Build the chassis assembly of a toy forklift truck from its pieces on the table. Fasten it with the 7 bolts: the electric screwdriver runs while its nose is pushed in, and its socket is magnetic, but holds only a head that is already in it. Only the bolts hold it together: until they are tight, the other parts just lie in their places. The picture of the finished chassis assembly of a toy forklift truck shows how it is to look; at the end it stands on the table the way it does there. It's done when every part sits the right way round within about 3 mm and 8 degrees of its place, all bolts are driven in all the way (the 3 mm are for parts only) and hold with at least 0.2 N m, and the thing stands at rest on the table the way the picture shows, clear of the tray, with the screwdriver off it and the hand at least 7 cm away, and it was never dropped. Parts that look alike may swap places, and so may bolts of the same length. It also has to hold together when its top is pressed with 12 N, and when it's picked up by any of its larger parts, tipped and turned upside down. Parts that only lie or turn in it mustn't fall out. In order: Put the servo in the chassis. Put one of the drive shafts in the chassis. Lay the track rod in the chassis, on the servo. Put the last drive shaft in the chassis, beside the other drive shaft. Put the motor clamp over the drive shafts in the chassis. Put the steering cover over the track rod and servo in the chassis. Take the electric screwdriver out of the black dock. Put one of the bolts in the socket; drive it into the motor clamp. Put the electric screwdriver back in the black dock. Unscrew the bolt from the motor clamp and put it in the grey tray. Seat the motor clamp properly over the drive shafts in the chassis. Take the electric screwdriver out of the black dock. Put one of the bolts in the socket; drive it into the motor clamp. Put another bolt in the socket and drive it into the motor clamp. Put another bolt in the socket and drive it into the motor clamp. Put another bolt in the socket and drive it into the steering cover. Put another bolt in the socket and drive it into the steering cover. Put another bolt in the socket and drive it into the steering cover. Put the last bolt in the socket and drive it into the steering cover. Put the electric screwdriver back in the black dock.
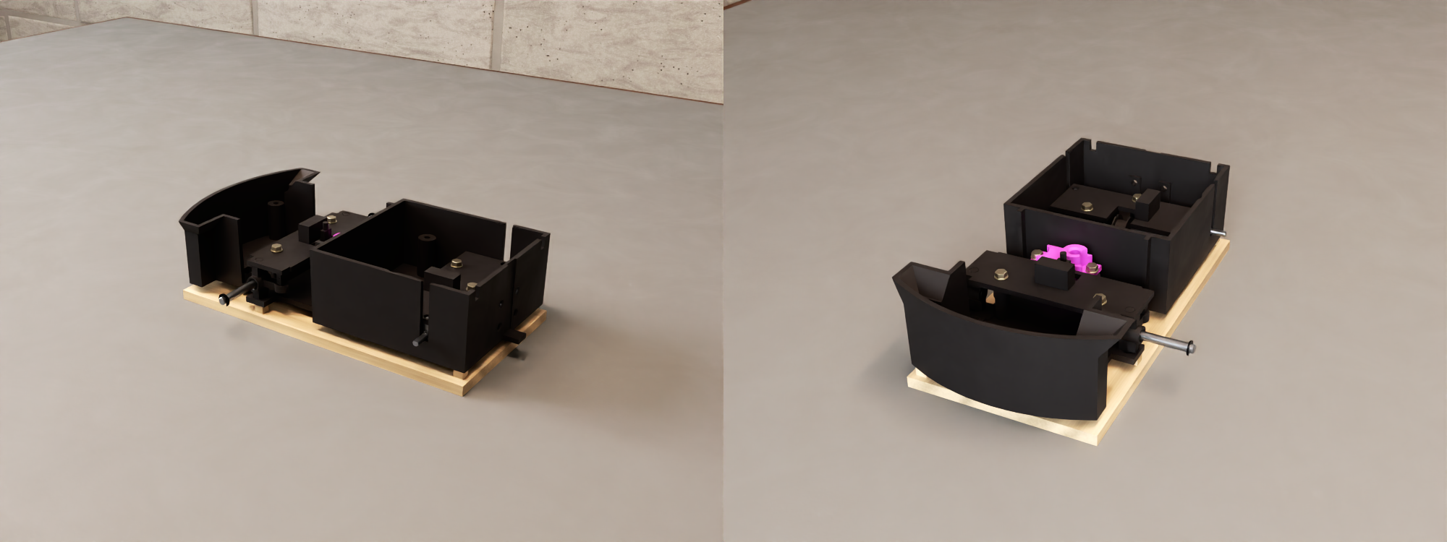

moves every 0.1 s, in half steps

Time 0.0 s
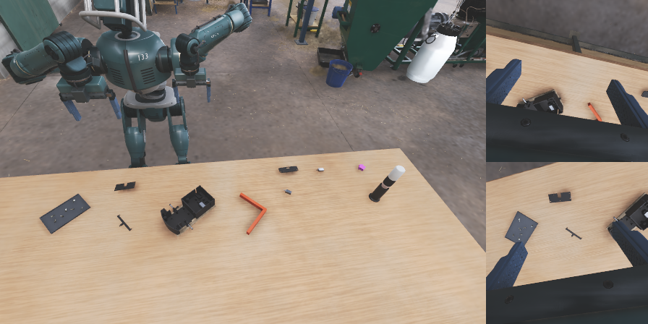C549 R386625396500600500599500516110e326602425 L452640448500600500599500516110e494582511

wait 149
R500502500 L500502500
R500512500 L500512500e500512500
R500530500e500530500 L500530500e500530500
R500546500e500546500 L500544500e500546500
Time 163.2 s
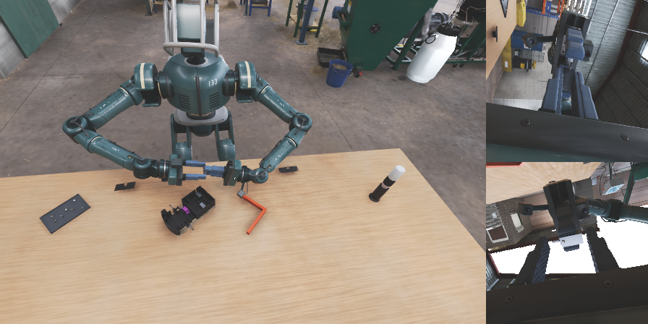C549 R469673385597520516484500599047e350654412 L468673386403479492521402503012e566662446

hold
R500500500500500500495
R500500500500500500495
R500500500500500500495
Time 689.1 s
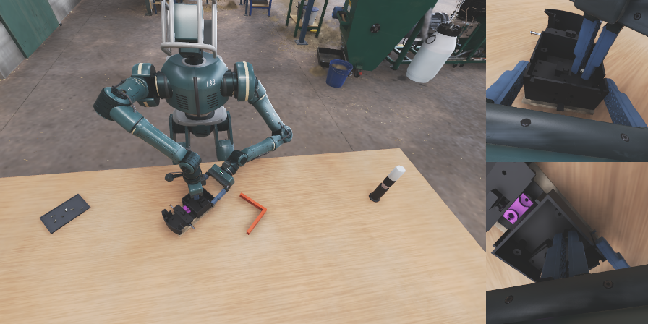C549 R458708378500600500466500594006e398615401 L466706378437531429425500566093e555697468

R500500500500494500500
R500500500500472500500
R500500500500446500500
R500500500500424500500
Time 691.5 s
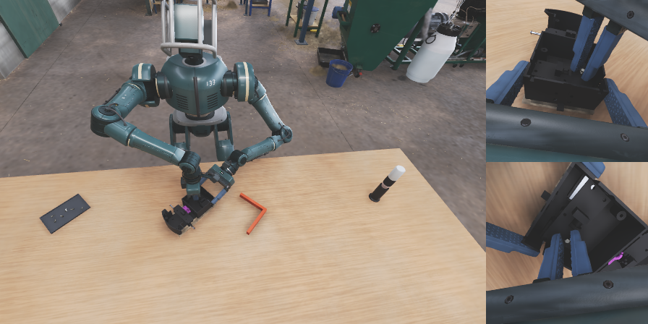C549 R458708378501600500513500401011e390629398 L466706378437531429425500566093e555697468

R500500500500552500500
R499498498500576500500
R499500498500592500500
R500500500500596500500
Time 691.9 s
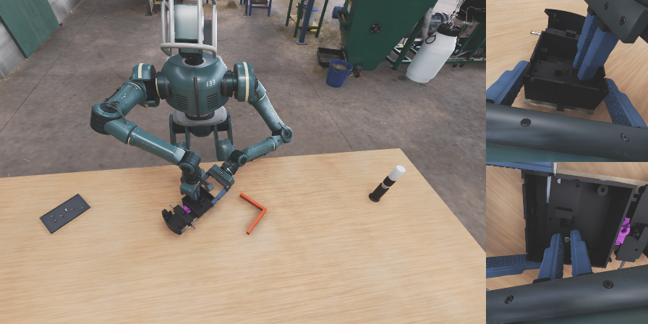C549 R458708378500600500456500410011e390627398 L466706378437531429425500566093e556698468

R501500502500596500500
R501500502500596500500e511484503
R500502500500596500500
R500500500500598500500
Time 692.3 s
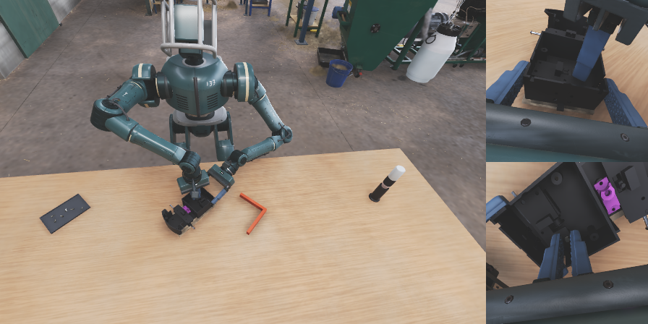C549 R458708378500600500407500462011e392624399 L466706378437531429425500566093e556698468

R500500500500598500500
R502500499500596500500
R501500497500596500500e513480504
R499500498500596500500
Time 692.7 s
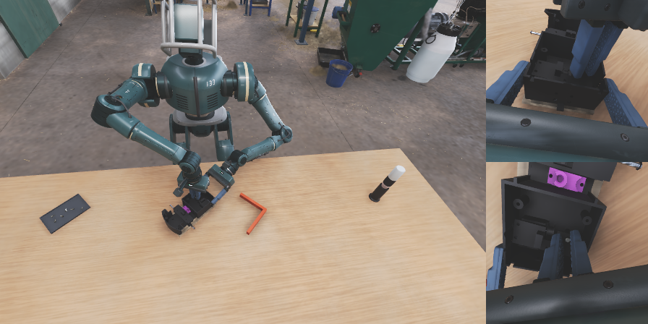C549 R458708378500600500406500533011e394620399 L466706378437531429425500566093e555697468

R500500500500596500500
R500500500500596500500
R500500500500592500500
R500500500500578500500
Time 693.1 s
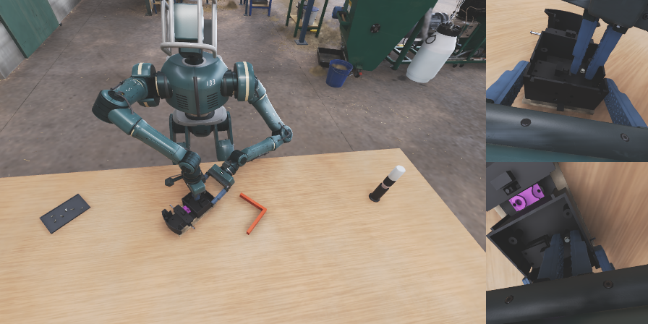C549 R458708378500600500442500582011e396617401 L466706378437531429425500566093e555697468

R500500500500556500500
R500500500500530500500
hold
hold
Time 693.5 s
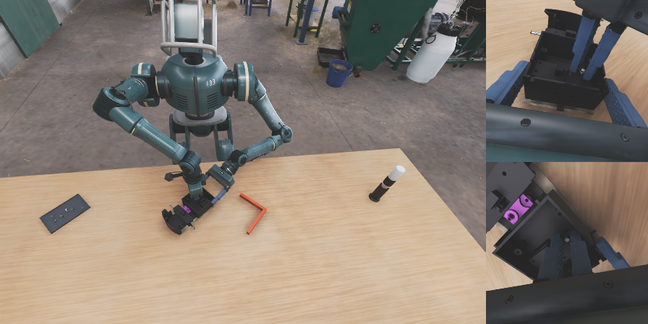C549 R458708378500600500466500594011e397615401 L466706378437531429425500566093e555697468

hold
hold
R499502498500500500489
hold
R500500500
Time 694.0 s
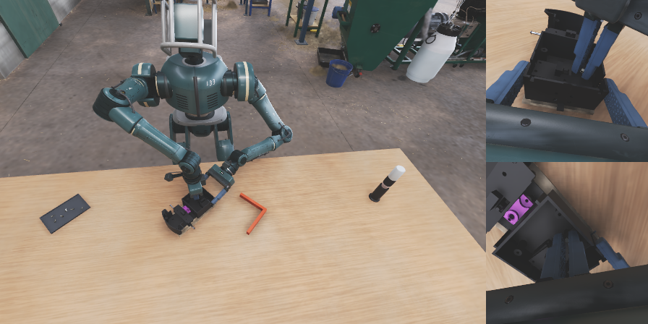C549 R458708378500600500466500594006e397615401 L466706378437531429425500566093e555697468

hold
R500500500500490500500
R500500500500468500500
R500500500500444500500
